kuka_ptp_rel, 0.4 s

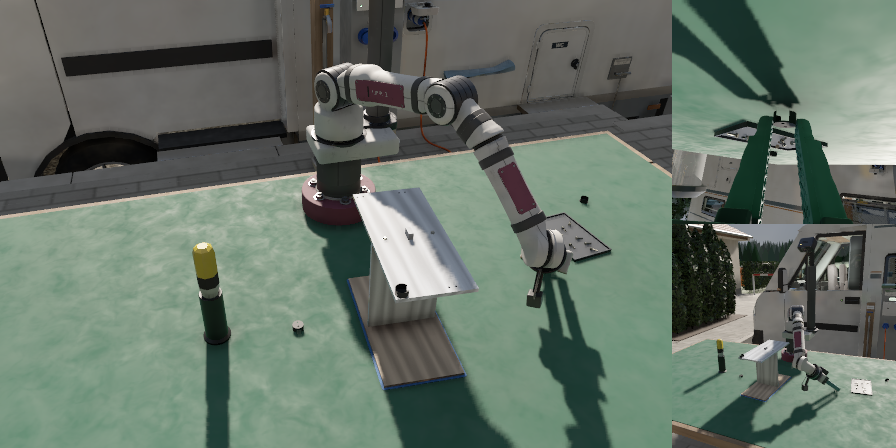R joints -23 71 64 22 88 -162, 344 337 23, -52 55 -65, -73 -69 0, 19. Camera 1079 -308 745, -78 22 -58, 27 96 0

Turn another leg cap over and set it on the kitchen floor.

PTP_REL {A1 -3.74, A2 -10.33, A3 7.63, A4 -6.72, A5 -11.81, A6 10.70}
GRIP(0.0)
